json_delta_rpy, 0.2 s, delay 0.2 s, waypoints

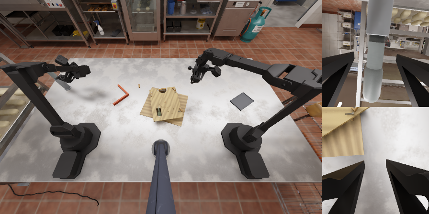R 402 -206 897, 10 10 -99, 95 -29 6, 29. L 454 677 900, 0 98 -19, -100 -1 -4, 56. Head 0 60. Camera -93 0 1412, 50 0 -87, 0 -100 0

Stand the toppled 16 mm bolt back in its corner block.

{"right": {"position": {"x": -1.2, "y": 16.0, "z": -5.7}, "rotation": {"roll": -2.2, "pitch": 0.1, "yaw": 15.4}, "grip": 0.18}, "left": {"position": {"x": -1.3, "y": -58.4, "z": -10.2}, "rotation": {"roll": -10.4, "pitch": -8.5, "yaw": 3.0}, "grip": 0.77}, "head": {"pan": -0.2, "tilt": 0.0}}
